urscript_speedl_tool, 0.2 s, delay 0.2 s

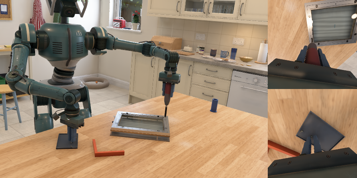R -253 588 1118, 0 100 0, -84 0 54, 10. L 219 415 1382, 0 100 0, -91 0 41, 35. Base. Camera 614, 2 28 96, 100 -7 0

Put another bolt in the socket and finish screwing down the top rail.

speedl(in_tool([0.000, 0.000, 0.000, 0.00, 0.00, 0.00]), a=5) # right
rq_move(231) # right
speedl(in_tool([0.000, 0.000, 0.000, 0.00, 0.00, 0.00]), a=5) # left
rq_move(253) # left
set_base([0.000, 0.000, 0.00])
